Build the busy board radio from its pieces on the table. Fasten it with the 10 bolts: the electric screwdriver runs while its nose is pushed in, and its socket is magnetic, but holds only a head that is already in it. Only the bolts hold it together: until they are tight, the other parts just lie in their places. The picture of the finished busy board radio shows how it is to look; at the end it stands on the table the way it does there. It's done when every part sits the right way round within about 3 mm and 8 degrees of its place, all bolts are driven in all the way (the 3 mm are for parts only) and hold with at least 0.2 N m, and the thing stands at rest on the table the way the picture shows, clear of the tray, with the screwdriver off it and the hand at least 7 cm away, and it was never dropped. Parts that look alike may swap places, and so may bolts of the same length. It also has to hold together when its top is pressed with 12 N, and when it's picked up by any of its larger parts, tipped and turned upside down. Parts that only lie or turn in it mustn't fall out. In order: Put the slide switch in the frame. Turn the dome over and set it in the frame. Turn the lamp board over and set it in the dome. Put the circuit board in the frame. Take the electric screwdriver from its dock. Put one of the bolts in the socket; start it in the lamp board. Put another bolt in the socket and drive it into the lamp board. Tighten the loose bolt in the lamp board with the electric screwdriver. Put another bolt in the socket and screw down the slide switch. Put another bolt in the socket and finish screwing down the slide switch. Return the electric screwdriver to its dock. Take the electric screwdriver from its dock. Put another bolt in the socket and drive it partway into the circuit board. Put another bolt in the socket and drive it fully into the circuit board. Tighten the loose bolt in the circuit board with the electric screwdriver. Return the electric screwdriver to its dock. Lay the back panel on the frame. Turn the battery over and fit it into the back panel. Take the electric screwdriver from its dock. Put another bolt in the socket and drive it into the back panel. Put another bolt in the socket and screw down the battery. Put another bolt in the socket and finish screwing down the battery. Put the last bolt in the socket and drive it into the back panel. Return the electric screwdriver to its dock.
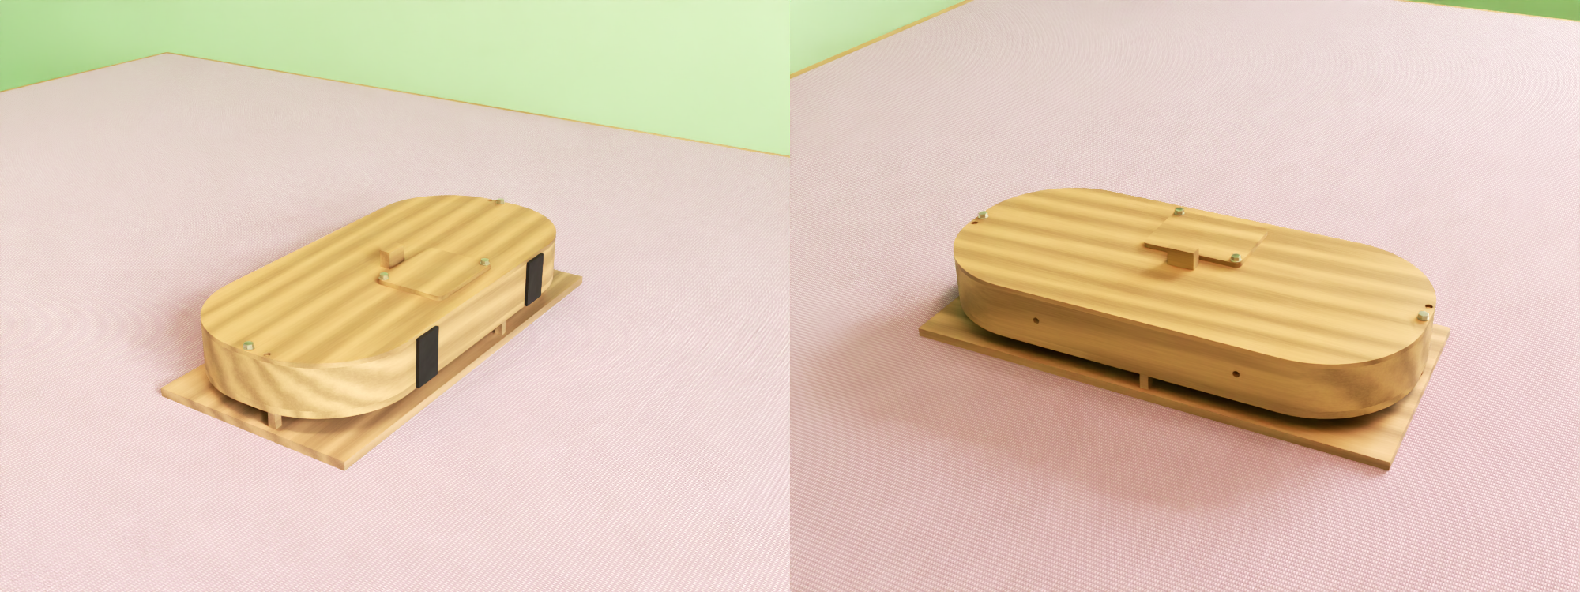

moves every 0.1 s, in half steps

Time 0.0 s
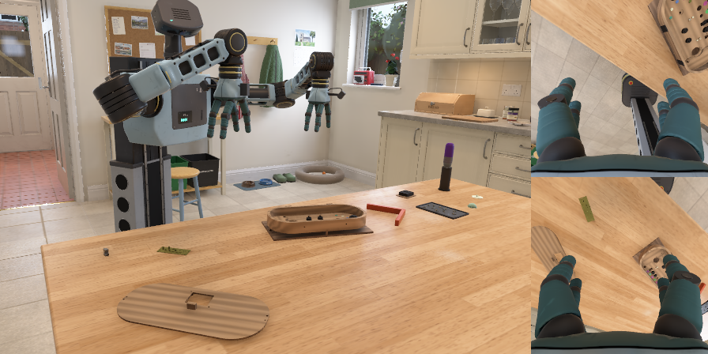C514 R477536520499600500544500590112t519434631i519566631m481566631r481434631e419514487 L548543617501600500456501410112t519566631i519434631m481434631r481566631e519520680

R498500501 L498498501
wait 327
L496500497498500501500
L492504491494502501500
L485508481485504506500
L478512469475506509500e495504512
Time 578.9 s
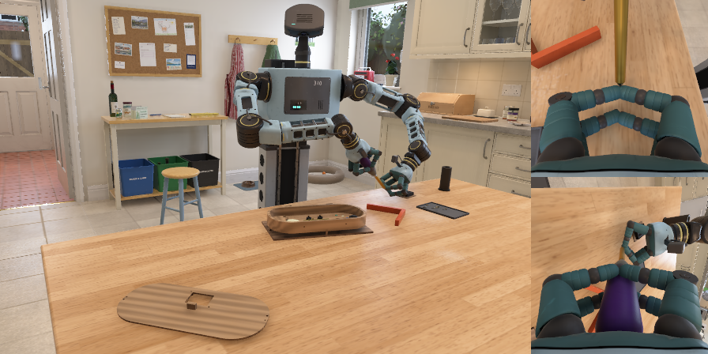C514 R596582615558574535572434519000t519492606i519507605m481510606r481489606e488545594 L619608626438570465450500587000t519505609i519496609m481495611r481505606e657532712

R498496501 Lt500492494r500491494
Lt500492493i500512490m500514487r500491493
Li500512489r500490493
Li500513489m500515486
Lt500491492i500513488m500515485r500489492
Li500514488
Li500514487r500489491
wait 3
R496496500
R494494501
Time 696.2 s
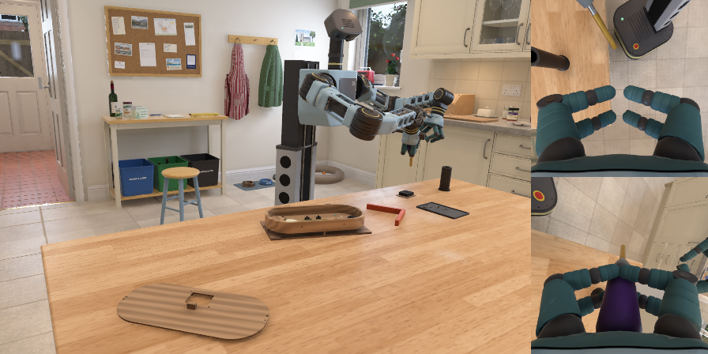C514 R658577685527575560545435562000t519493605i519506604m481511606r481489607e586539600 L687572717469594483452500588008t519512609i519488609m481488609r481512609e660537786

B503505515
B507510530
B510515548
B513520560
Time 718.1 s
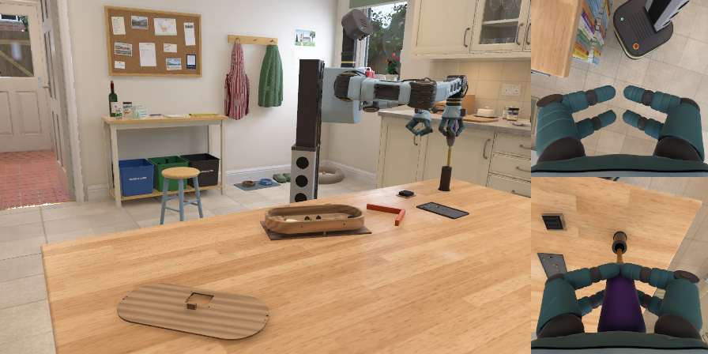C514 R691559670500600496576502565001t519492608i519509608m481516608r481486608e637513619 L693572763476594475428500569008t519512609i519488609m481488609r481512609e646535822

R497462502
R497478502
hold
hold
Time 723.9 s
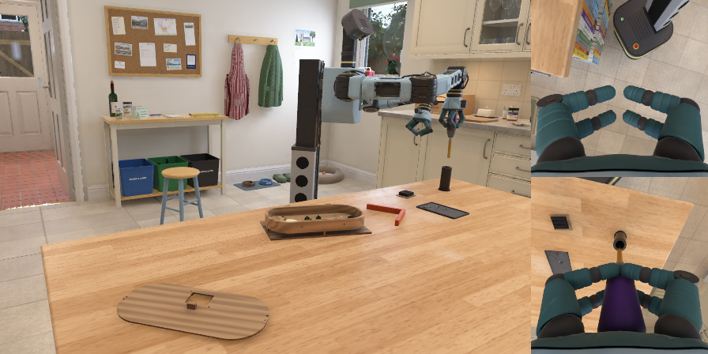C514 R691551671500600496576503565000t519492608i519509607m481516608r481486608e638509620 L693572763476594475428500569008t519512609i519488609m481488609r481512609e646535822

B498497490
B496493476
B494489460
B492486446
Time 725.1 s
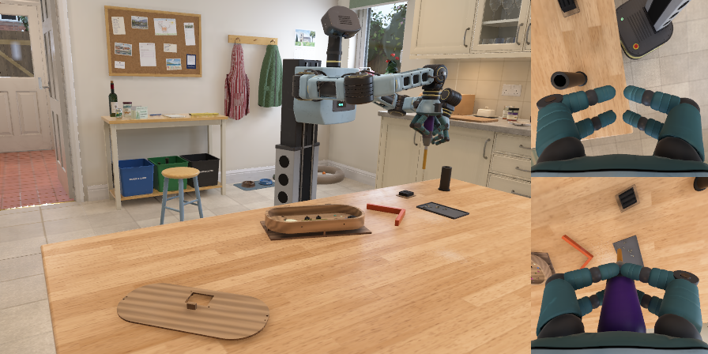C514 R643551615499600496597502526000t519493608i519509607m481516608r481486608e574509592 L685572698467594488465500594008t519512609i519488609m481488609r481512609e668535771

B496494476
B499497489
B500496488
B500493476
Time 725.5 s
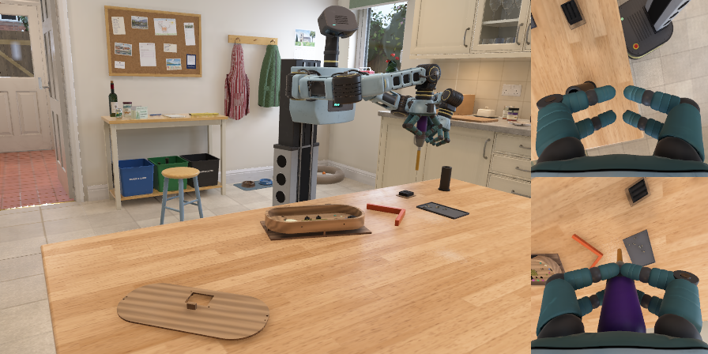C514 R637551611498600496598503521000t519493608i519509607m481516608r481486608e566509591 L683572691467594489470500595008t519512609i519488609m481488609r481512609e669535765

B499488460
B499484446
B498481435
B498479428
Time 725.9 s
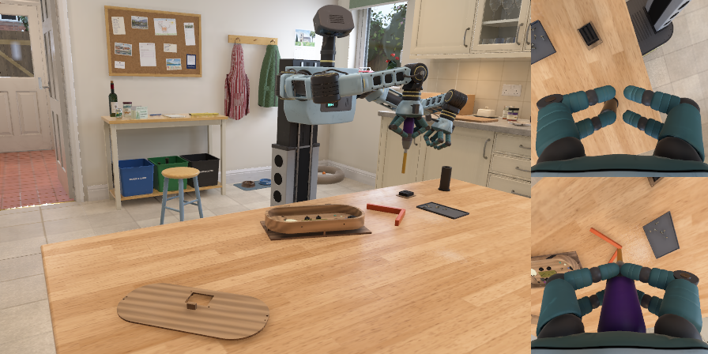C514 R617551596498600496600503507000t519493608i519509607m481516608r481486608e544509587 L674572669466594494484500599008t519512609i519488609m481488609r481512609e672535744

B498478425
B498478425
B498480428
B498482435
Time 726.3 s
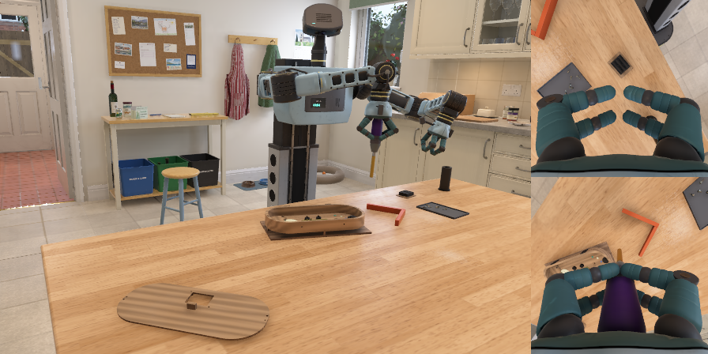C514 R590551582497600497599503488000t519493608i519509607m481516608r481486608e513509587 L660572643465594501503500600008t519512609i519488609m481488609r481512609e671535714

B499484445
B499487458
B500492473
B500497488
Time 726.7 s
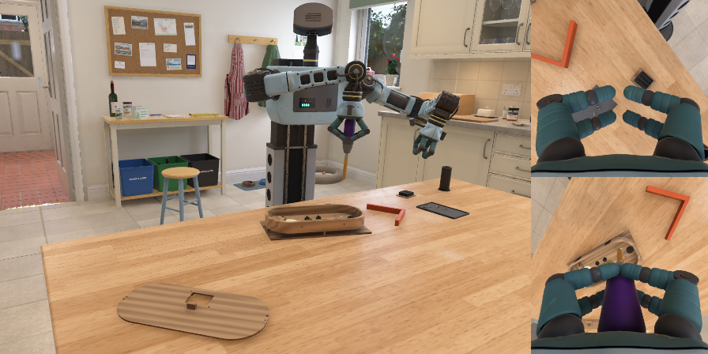C514 R565551574497600498596502473000t519493608i519509607m481516608r481486608e494509590 L643572624466594507518500598008t519512609i519488609m481488609r481512609e667535696

hold
hold
hold
hold
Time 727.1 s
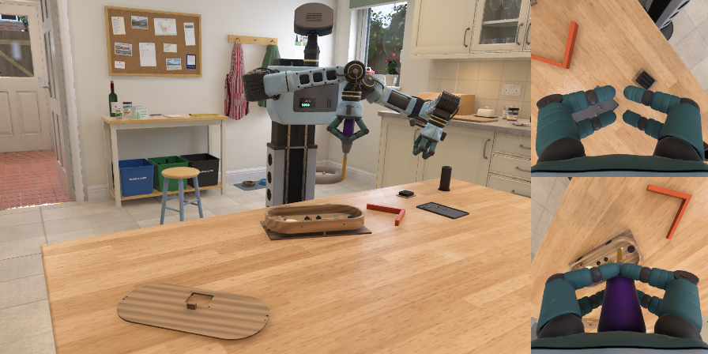C514 R566551575496600497596503472000t519493608i519509607m481516608r481486608e494509590 L644572624466594506518500598008t519512609i519488609m481488609r481512609e667535695

hold
hold
hold
hold
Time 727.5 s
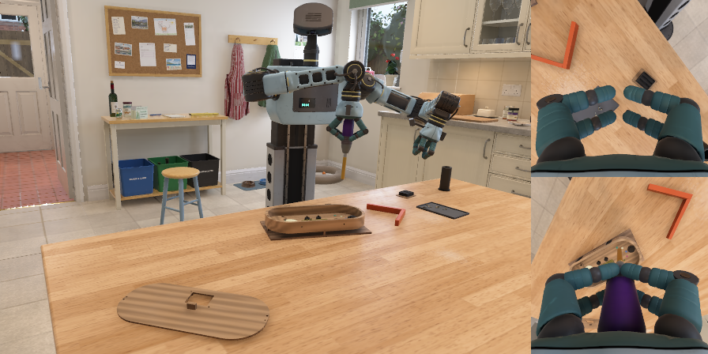C514 R565551574497600497596503472000t519493608i519509607m481516608r481486608e494509590 L644572623466594506518500598008t519512609i519488609m481488609r481512609e667535695

hold
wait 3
L498500501
L505504497501494497500
L514510492503488494500
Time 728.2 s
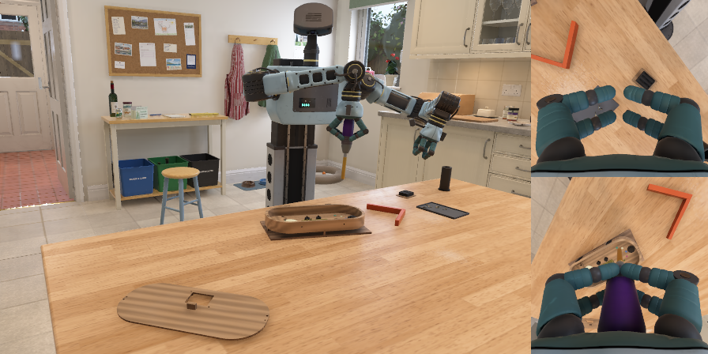C514 R565551574497600497596503472000t519493608i519509607m481516608r481486608e494509590 L644573623466594506518500598008t519512609i519488609m481488609r481512609e667535695

L530522483505476488500
L544534476505464481500
L558546465509450475500
L568554457508440470500
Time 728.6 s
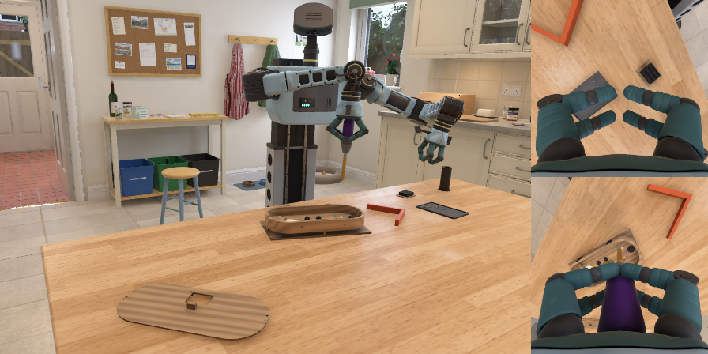C514 R565551574497600497596503472000t519493608i519509607m481516608r481486608e494509590 L650577620472596505503496600008t519512609i519488609m481488609r481512609e666537693

L576558451506434467500
L577560450504434466500
L571554455501438469500
L561544461499448473500
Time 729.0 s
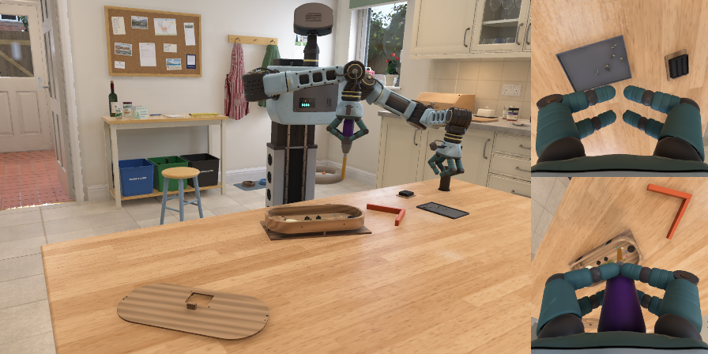C514 R565551574497600497596503472000t519493608i519509607m481516608r481486608e494509590 L663587612488599502465494593008t519512609i519488609m481488609r481512609e664540686

L544532473497460479500
L529520482497474483500
L515510489497484490500
hold
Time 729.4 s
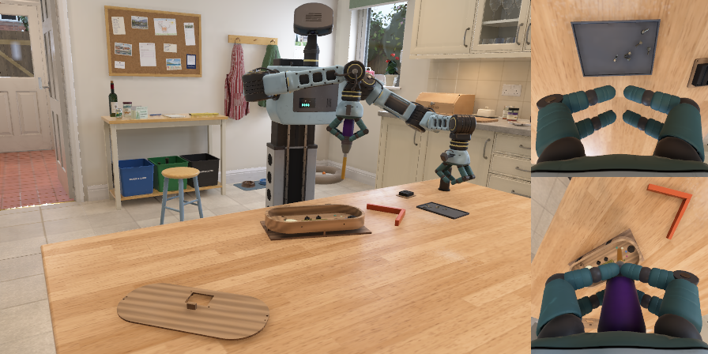C514 R565551574497600497596503472000t519493608i519509607m481516608r481486608e494509590 L671593607499600500444499583008t519512609i519488609m481488609r481512609e662541682

hold
hold
hold
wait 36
L497500502500504500500
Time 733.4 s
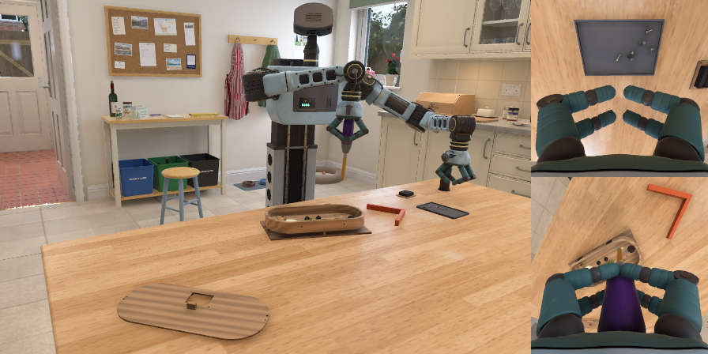C514 R565551574497600497596503472000t519493608i519509607m481516608r481486608e494509590 L672593606500600499442500582008t519512609i519488609m481488609r481512609e662541682

L492504502500512500500
L485512502500524500500
L477526499500542500500
L466538496501562502500
